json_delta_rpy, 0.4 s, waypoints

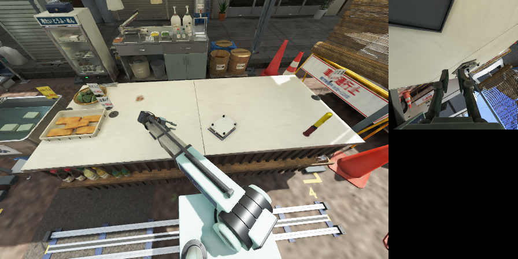R 660 260 80, 7 -79 -61, 84 -29 46, 21. Base. Head -5 52. Camera 29 163 852, 61 -6 -79, -9 -100 0

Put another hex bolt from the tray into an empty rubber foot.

{"arm": {"position": {"x": -2.0, "y": 106.3, "z": -27.5}, "rotation": {"roll": -7.9, "pitch": 25.4, "yaw": 20.7}}, "base": {"forward": 0.0, "left": 0.2, "turn_left": 0.0}}
